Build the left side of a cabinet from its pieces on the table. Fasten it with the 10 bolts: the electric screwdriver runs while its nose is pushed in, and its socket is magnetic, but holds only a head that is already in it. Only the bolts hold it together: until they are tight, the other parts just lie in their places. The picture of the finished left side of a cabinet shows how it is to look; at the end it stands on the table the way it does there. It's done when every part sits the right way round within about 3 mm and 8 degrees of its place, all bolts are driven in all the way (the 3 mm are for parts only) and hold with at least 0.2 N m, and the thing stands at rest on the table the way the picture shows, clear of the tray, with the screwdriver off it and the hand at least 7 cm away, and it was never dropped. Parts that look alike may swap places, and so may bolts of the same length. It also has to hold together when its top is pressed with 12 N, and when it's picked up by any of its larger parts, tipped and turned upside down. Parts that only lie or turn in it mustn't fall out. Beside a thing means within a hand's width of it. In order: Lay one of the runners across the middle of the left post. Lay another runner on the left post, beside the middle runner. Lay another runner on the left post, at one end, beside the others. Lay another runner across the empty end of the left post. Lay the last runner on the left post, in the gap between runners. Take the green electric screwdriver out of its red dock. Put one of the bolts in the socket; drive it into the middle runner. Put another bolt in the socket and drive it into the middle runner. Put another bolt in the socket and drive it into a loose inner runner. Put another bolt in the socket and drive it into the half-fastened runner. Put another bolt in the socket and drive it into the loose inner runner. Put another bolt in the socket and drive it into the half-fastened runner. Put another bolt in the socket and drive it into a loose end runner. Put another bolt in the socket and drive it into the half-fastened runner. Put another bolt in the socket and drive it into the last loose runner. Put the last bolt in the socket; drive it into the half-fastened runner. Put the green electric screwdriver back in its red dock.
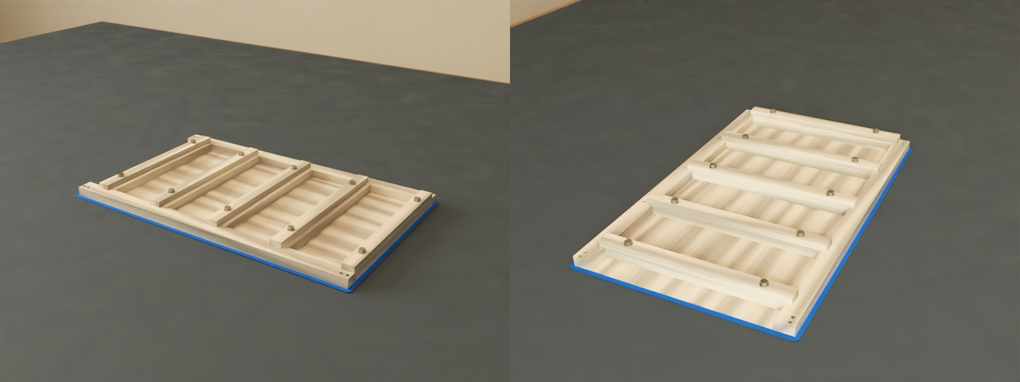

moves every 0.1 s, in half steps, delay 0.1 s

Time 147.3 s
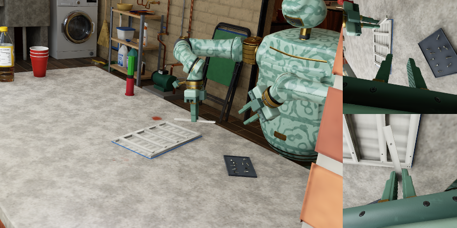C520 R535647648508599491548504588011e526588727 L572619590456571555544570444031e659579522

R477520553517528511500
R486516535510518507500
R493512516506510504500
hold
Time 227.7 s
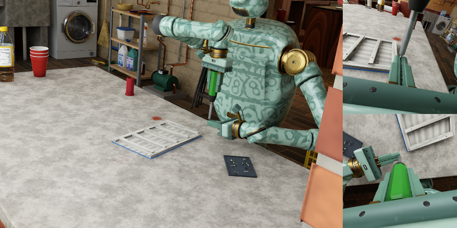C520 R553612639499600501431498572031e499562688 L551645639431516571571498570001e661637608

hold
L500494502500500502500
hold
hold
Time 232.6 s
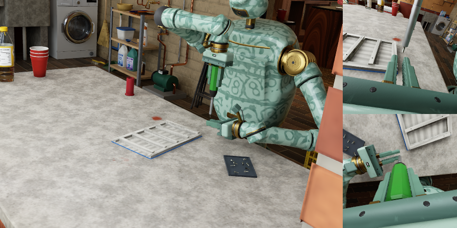C520 R553606639500600501431499572031e501554690 L550645639431516571572498570012e661637608

hold
hold
hold
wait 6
R494494502 L506500496
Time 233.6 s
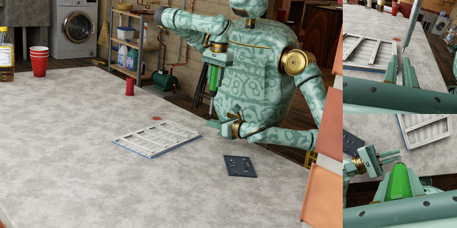C520 R553606639500600501431499572031e501554690 L550645639431516571572498570012e661637608

R484492503500504500500 L515500487
R462496504500510500500 L503504480496498496503
R436502505500514500500 L473508477489492487500
R416508508500518500500 L443510481483488477494e450492471
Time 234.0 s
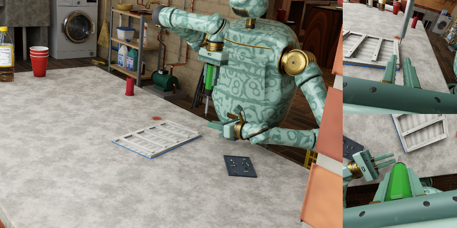C520 R544606640500600501436499577031e496554695 L549646635430522568570498572015e660635606

R408512507500520500500 L423510486481486473500
R406512507500520502500 L415508486480482471500
R408510509500520502500 L413508484479480473500
R408512511500520500500 L413508482479478475493
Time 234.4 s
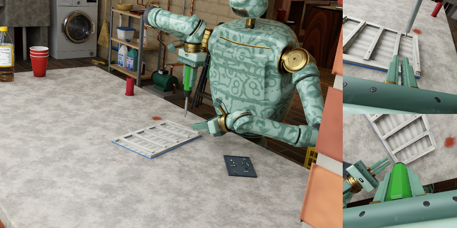C520 R523609641500600502448499586031e488556704 L531648631430545555559495580007e642633598

R408514511500520500500 L415508482479476475500
R406516509498520500500 L421512486481478479500
R408518509500520500500 L437516489483482483500
R422526508500516502500 L458520494487488489500
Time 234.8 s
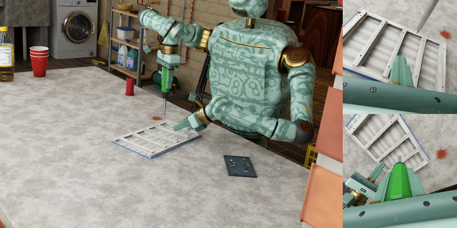C520 R502614643501600501462499593031e482560713 L514651628431563537546498589000e623630597

R446538507500512502500 L480522499494494494500
R470540504 L496518500
R490530501
R500518500
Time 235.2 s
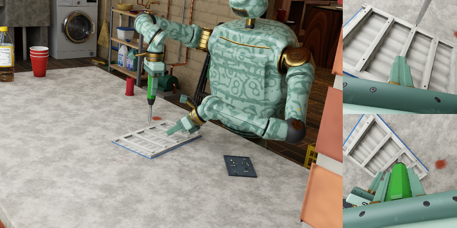C520 R494622643501600502468499595031e480565714 L511655627432566533543499590000e620631598

hold
hold
hold
hold
hold
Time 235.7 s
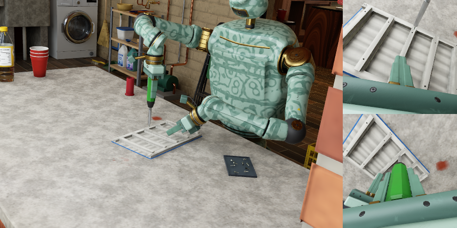C520 R494623643501600502467499595031e480565714 L512655627432566533543499590000e620631598

hold
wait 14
R502498500 L500500500
R502502500 L498508502
R502506500 L496514502
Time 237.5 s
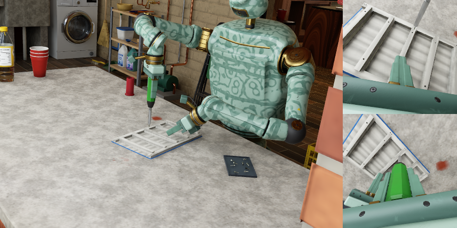C520 R494624643501600502467499595031e480565714 L511655627432566533543499590000e620631598

R502508500 L498512502
R502506500 L500508502
R502502502 L502504500
hold
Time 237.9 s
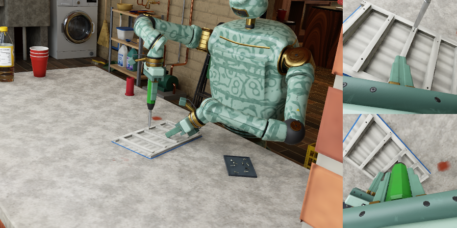C520 R494626643501600502467499594031e480567714 L511657628432565533543499590000e620632599

hold
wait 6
R502502500
R502506498
R502510500
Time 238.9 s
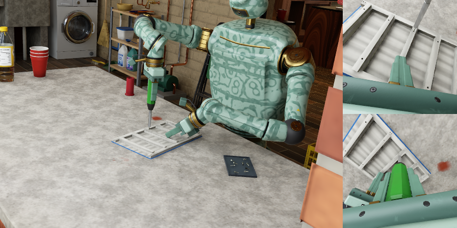C520 R494626643500600502467499595031e480567714 L511657627432565533543499590000e620632599

R500510500
hold
L500504500
R500502500
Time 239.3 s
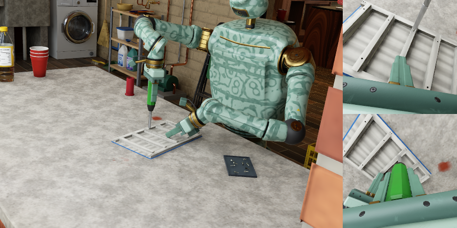C520 R494628643501600502467499595031e480568714 L511657627432565533543499590000e620632599

R502502500
R502504500
R500506500
R500508502
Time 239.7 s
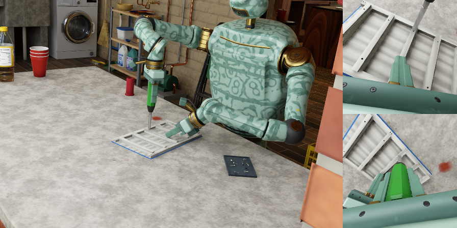C520 R495628643500600502467499595031e480568713 L511657627432565533543499590000e620632599

hold
R500506500
R500506500
R500508500
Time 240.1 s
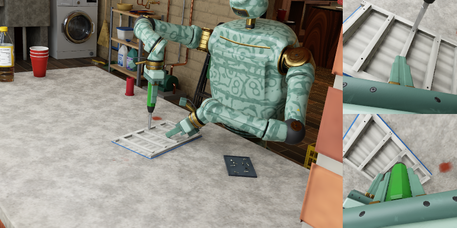C520 R495629643500600502467499595031e480568713 L511657627432565533543499590000e620632599

hold
hold
hold
hold
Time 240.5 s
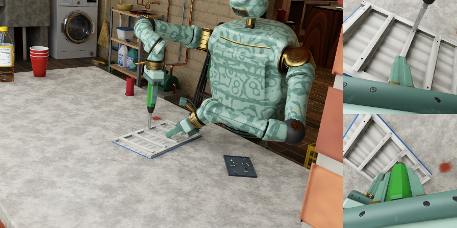C520 R495629643500600501467499595031e480568713 L511657627432565533543499590000e620632599

hold
Re502490500
hold
hold
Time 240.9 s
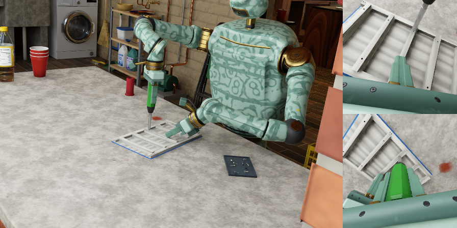C520 R494629643501600501467499595031e480567713 L511657628432565533543499590000e620632599

hold
hold
hold
hold
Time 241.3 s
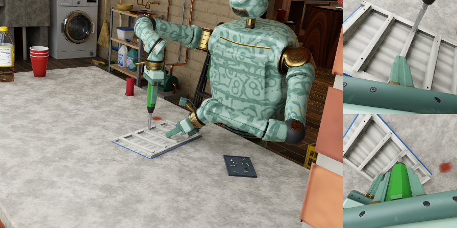C520 R495629643500600501467499595031e480567713 L511657627432565533543499590000e620632599

hold
R500506500
R500508500
hold
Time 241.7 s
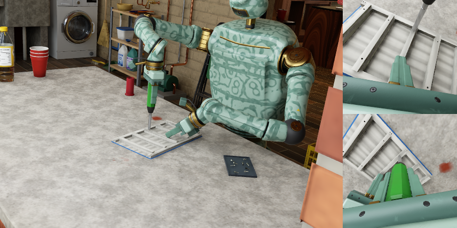C520 R495629643500600502467499595031e480567713 L511657627432565533543499590000e620632599

hold
R500508502
hold
R500508500500502500500
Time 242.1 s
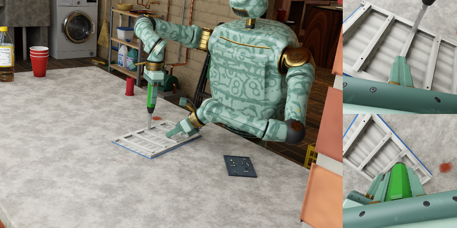C520 R495629643500600501467499594031e480567714 L511657627432565533543499590000e620632599

hold
hold
hold
R500508500
